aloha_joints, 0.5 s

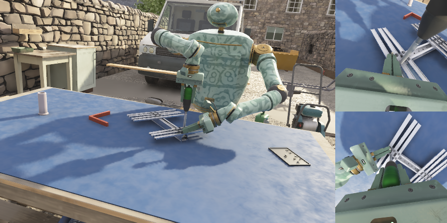R joints 112 7 -106 67 -104 97 19, 578 -28 181, 1 0 -100, 16 -99 0, 34. L joints 68 24 -76 70 -77 39 -72, 609 -12 51, 23 -84 -49, -96 -27 0, 2. Torso joints 257. Base. Camera 1591 231 457, -90 -31 -31, -35 93 9
[1.187, 0.414, -1.323, 1.213, -1.345, 0.682, -1.258, 0.01, 1.956, 0.123, -1.854, 1.170, -1.810, 1.687, 0.323, 0.31, 0.257, 0.000, 0.000, 0.000]

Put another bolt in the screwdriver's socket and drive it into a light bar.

[1.188, 0.410, -1.328, 1.207, -1.348, 0.685, -1.258, 0.00, 1.974, 0.121, -1.850, 1.160, -1.800, 1.706, 0.305, 0.22, 0.257, 0.000, 0.000, 0.000]
